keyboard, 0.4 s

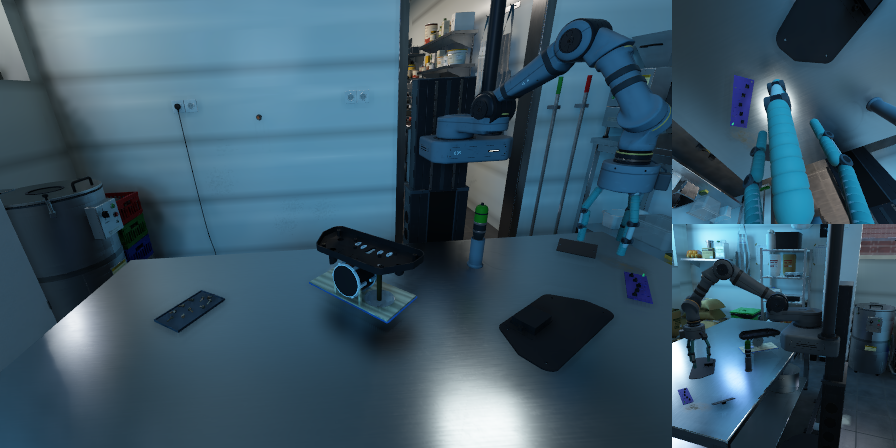R 660 373 730, -1 100 0, -93 -1 -37, 90. Base. Camera 512, -2 37 93, 100 5 0

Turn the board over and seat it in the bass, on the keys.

> d84 f28 s7 q1
